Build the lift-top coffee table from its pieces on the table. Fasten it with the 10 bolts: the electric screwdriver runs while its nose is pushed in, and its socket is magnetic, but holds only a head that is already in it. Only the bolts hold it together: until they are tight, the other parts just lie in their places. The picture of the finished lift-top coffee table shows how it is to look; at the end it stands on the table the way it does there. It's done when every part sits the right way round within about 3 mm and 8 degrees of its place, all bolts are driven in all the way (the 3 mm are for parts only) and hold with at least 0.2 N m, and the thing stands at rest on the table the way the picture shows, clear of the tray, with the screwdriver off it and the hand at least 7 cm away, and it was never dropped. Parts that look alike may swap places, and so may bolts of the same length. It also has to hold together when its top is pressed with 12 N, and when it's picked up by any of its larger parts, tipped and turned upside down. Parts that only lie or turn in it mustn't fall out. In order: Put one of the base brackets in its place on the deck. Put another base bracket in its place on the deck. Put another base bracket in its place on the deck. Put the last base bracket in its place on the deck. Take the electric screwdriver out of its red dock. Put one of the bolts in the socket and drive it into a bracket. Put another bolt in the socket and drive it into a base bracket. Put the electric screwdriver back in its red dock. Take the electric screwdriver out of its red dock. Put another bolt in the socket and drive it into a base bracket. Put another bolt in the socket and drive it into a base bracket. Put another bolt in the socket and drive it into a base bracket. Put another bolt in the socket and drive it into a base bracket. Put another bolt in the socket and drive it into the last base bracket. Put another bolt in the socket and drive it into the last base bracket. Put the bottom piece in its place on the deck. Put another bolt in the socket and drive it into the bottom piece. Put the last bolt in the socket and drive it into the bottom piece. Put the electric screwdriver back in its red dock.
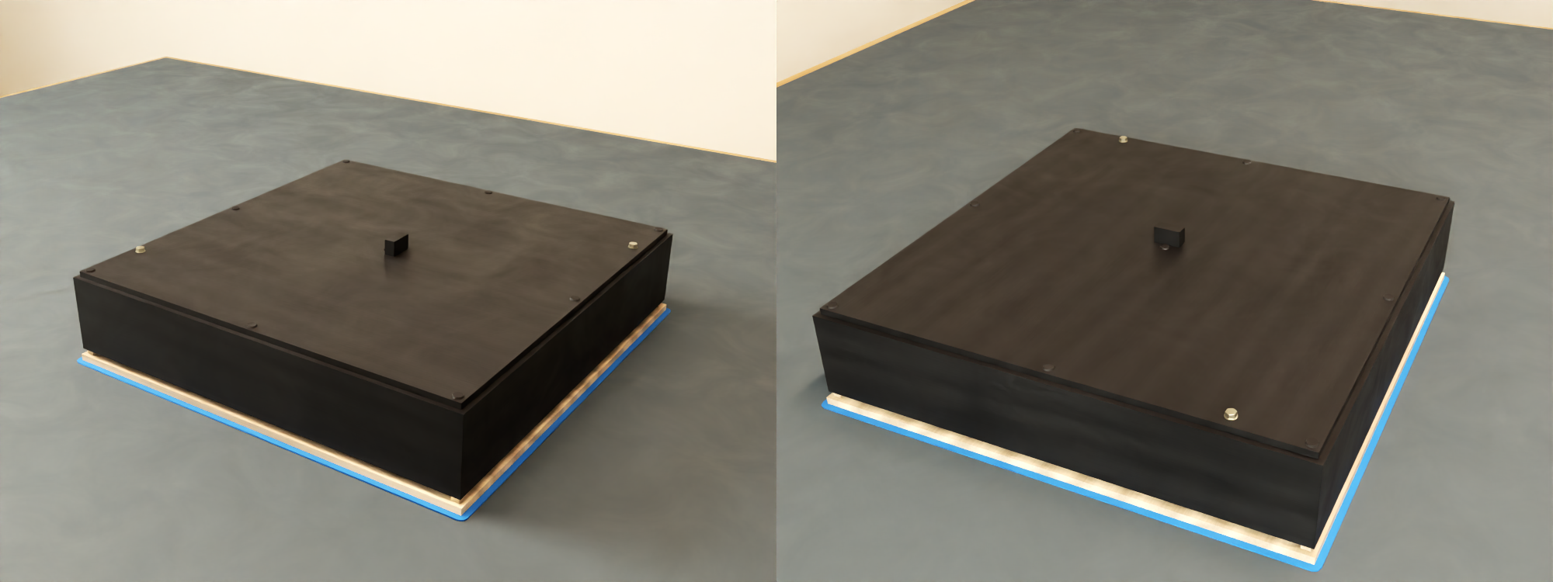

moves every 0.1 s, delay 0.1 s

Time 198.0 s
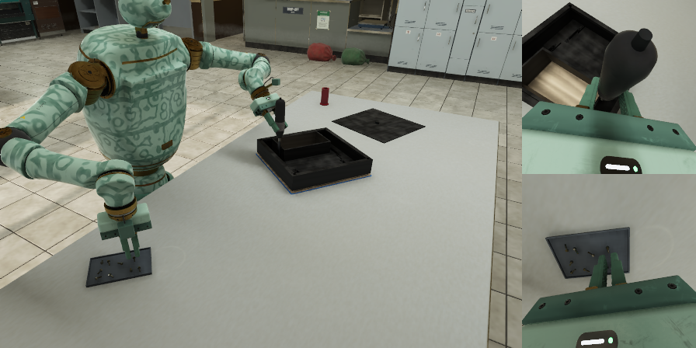C530 R422657419501600499592499540009e353593442 L519628550550568446427499431035e498593652

R499509500 L499499501
R500504500
R500501501
R499500501500500500503 L499498499
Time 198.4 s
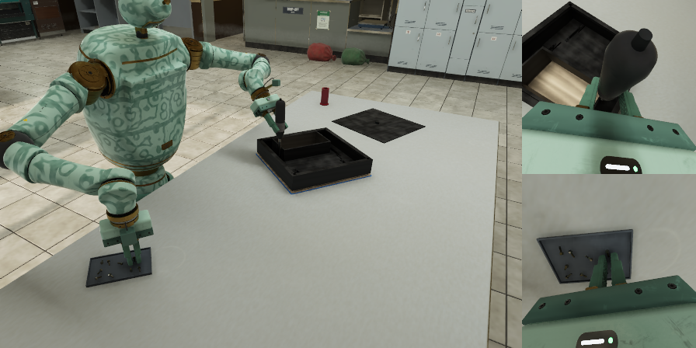C530 R422661418501600499591500542009e354595442 L519628551551568446427500431035e498594653

R499500500500500500503
R499499500500500500495 L500499501
L500499502
R500499500 L498499502
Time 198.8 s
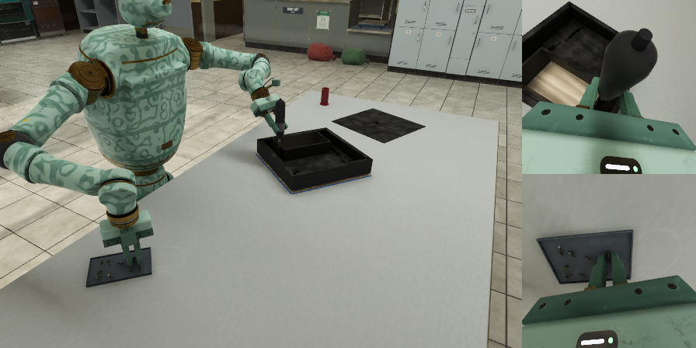C530 R422661418501600499591500542004e354595442 L519628550550568446427500431035e498594652

R500501500 L498499500
R500502500 L500499499
L501499500
R499501500500500500495 L500499502
